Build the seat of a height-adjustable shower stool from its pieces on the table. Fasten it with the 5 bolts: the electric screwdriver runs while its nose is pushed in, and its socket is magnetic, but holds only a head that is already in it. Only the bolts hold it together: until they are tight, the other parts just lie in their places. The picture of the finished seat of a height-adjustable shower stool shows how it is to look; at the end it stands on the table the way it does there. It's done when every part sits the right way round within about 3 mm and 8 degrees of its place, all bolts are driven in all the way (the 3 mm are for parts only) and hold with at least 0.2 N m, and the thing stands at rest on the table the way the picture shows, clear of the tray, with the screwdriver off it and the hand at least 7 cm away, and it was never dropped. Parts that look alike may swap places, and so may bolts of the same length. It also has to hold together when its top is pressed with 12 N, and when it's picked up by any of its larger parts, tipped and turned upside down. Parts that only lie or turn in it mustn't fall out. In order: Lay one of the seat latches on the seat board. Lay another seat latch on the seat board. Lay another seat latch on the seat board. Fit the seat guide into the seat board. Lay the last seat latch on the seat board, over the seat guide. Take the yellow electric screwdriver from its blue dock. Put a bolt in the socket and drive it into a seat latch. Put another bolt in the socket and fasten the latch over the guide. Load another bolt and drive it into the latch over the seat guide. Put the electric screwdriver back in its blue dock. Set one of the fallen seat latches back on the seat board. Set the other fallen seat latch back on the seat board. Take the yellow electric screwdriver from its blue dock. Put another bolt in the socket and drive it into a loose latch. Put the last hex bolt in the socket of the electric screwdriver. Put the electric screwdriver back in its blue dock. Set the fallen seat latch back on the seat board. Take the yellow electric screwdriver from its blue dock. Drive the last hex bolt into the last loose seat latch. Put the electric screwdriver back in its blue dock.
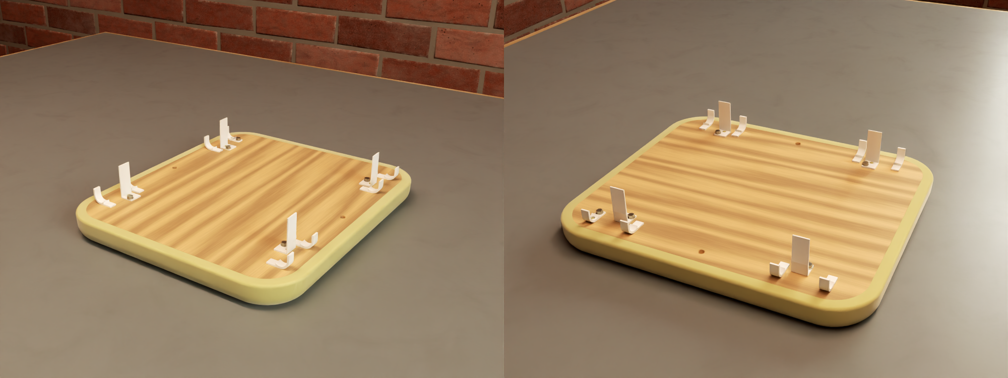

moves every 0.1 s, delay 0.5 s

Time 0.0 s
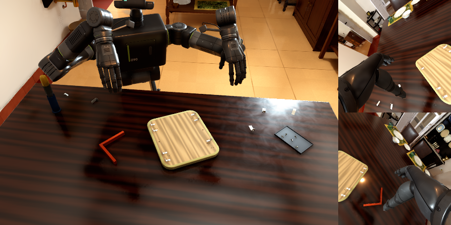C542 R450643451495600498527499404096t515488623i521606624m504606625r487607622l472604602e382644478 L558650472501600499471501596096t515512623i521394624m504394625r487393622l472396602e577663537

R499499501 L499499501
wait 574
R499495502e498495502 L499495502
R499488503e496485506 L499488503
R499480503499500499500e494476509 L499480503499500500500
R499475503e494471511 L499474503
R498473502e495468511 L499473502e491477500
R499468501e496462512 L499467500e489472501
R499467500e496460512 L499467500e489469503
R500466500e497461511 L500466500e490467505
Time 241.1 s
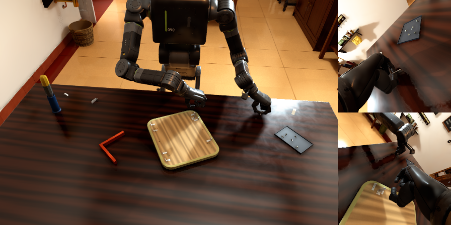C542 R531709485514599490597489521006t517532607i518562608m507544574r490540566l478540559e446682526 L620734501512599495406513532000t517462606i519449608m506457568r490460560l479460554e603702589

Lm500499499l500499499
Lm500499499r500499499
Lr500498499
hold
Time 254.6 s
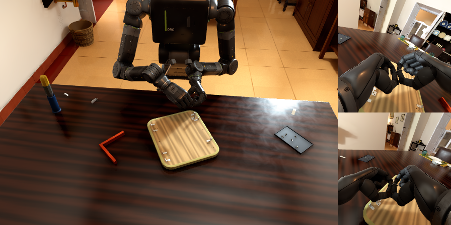C542 R523697478549587503554472421000t517538607i519552608m507544574r490540566l478540559e437696546 L523699479446544428423511564000t517461606i519449608m506455562r490457556l478458551e585709577

Rm500500497r500500497l500500498
Ri501495497m500500497l500500498 Lt501496498i501504497
Rm500500497r500500497l500501498 Lt500499499i500502499
Rm500500497l500501498 Lt500501500i500499500
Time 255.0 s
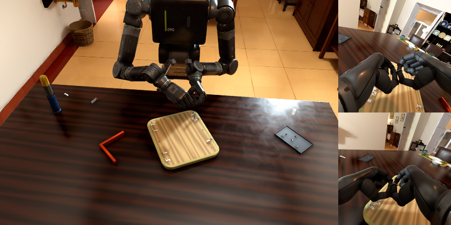C542 R523697478549587503554472421000t518538606i519551607m507544572r490540564l479540557e437696546 L523699479446544428423511564000t518461606i519449608m506455562r490457556l478458551e585709577

Rm500500497r500501497l500501498 Lt500501500
Rm500500497l500501498 Lt500502500i500498500
Rl500501498 Lt500503500i499498500
Rm500501498r499501499 Lt500506501i499493500m500501502r500501501l500501501
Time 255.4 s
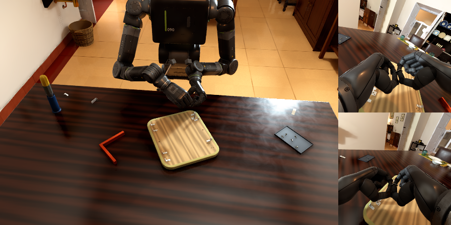C542 R523697478549587503554472421000t518538606i519551607m507544568r490540561l479540555e437696546 L523699479446544428423511563000t518461606i519449608m506455562r490457556l478458551e585709577

Lt500510502i499487500m500500503r500500503
Rr500501499 Lt500509500i499488500m500502507r500501504l501502505
Rr500501499 Lt500504500m500502508r500503504l500501504
Lt500500499m500501507r500502505l501502504
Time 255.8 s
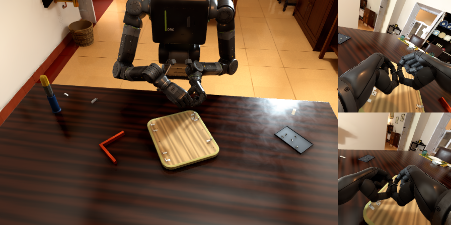C542 R523697478549587503554472421000t518538606i519551607m507544564r490541557l478541552e437696546 L523699479446544428424511564000t517463606i519447608m506455562r490457556l478458551e585709577

Lm500499504r500500504l500501504
Rt500506497 Lm500499502r500499503l501500504
Lr500500502l500500502
Lm500500501
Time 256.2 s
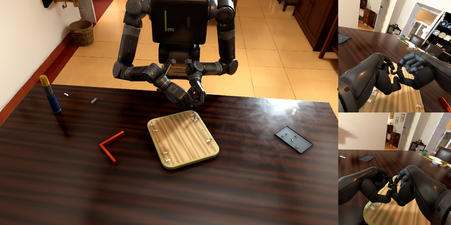C542 R523697478549587503554472421000t518538606i519551607m507545563r490542556l478542551e437696546 L523699479446544428424511564013t517473607i518434608m506457568r490458560l479460554e585709577

Rt501506497 Lr500501501
hold
Lr500500501
Ri501495497
